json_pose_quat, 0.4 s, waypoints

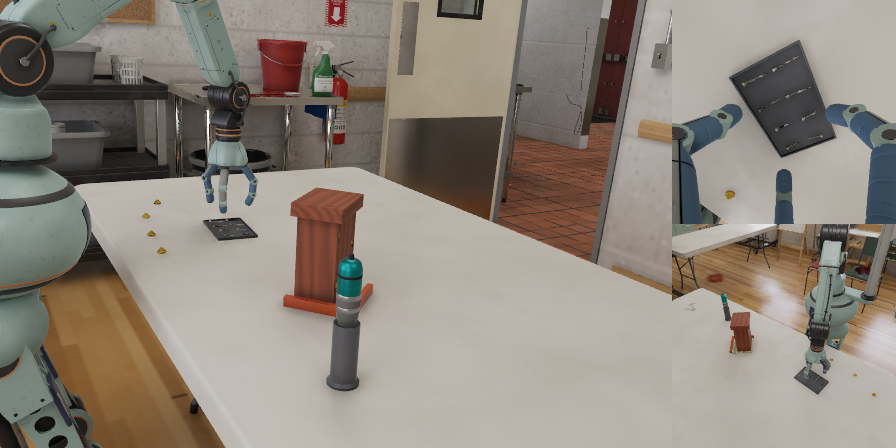R 460 168 72, -1 -1 -100, 48 -88 0, 90, tips 0 -53 147, 46 26 146, -46 27 147. Base. Camera -101 -1245 494, 50 81 -29, 86 -51 6
{"arm": {"position": [0.460, 0.168, 0.072], "rotation": [0.004, 0.969, 0.246, -0.007], "gripper": 0.090, "thumb": [0.000, -0.053, 0.147], "index": [0.046, 0.026, 0.146], "middle": [-0.046, 0.027, 0.147]}, "base": [0.000, 0.000, 0.000]}

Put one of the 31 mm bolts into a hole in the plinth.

{"arm": {"position": [0.460, 0.172, 0.061], "rotation": [0.000, 0.967, 0.254, -0.005], "index": [0.046, 0.026, 0.147]}}
